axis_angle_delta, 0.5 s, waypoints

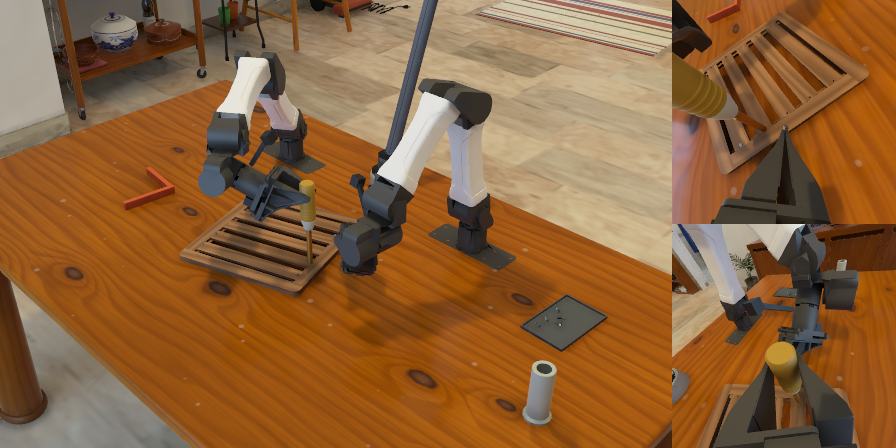R 367 108 183, -43 81 -40, 88 47 1, 31. L 322 147 70, 2 -73 -68, -84 36 -40, 1. Camera 1321 1198 1026, -58 -61 -54, -72 69 -2

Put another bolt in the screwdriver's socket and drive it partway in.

right position: 0.1 0.0 0.4; rotation: 0.07 0.84 -0.54 0.2; gripper: 2.1
left position: 0.0 0.0 0.0; gripper: 0.0
